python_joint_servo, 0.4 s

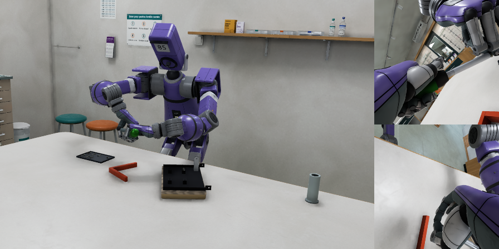R joints 118 23 -76 73 100 -77 -84, 611 -20 867, 41 0 -91, -52 82 -23, 0, tips 18 41 106, 21 53 108, 7 44 64, -10 43 57. L joints 97 17 -37 49 109 -56 -83, 730 27 888, 40 -55 -74, -13 76 -64, 0, tips 65 -95 79, 21 -31 71, 5 -28 60, -11 -25 56. Torso joints 293. Base. Camera 2004 725 1324, -92 -31 -23, -33 94 4
right.servo_j([2.064, 0.409, -1.319, 1.275, 1.745, -1.340, -1.469])
right.gripper.move(0.000)
right.move_thumb(0.018, 0.041, 0.106)
right.move_index(0.021, 0.053, 0.108)
right.move_middle(0.007, 0.044, 0.064)
right.move_ring(-0.010, 0.043, 0.057)
left.servo_j([1.695, 0.301, -0.639, 0.852, 1.898, -0.983, -1.442])
left.gripper.move(0.000)
left.move_thumb(0.065, -0.095, 0.079)
left.move_index(0.021, -0.031, 0.071)
left.move_middle(0.005, -0.028, 0.060)
left.move_ring(-0.011, -0.025, 0.056)
torso.move(0.293)
base.move(0.000, 0.000, 0.000)

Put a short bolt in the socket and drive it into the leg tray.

right.servo_j([2.079, 0.370, -1.322, 1.213, 1.751, -1.345, -1.491])
right.move_thumb(0.019, 0.052, 0.099)
right.move_index(0.021, 0.043, 0.101)
right.move_middle(0.007, 0.045, 0.064)
right.move_ring(-0.010, 0.043, 0.056)
left.servo_j([1.694, 0.303, -0.643, 0.862, 1.896, -0.981, -1.434])
left.move_thumb(0.065, -0.095, 0.080)
left.move_index(0.022, -0.031, 0.066)
left.move_middle(0.005, -0.032, 0.059)
left.move_ring(-0.011, -0.029, 0.051)
